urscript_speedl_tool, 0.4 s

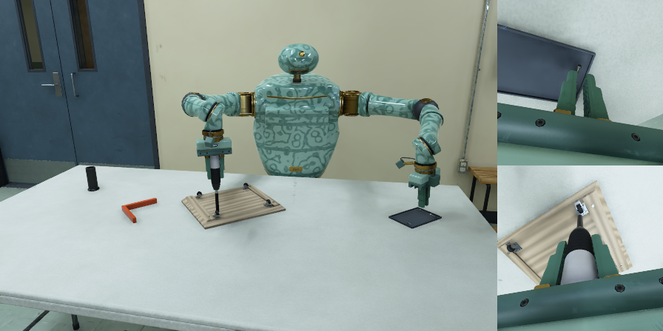R -119 412 1197, 1 100 -1, -98 1 -18, 31. L 597 540 1225, 10 99 6, 83 -11 55, 11. Base. Camera 578, -1 30 95, 100 2 0

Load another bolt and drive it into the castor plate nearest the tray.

speedl(in_tool([0.000, 0.002, 0.008, 0.00, 0.00, 0.00]), a=5) # right
rq_move(253) # right
speedl(in_tool([0.000, 0.000, 0.000, 0.00, 0.00, 0.00]), a=5) # left
rq_move(230) # left
set_base([0.000, 0.000, 0.000])
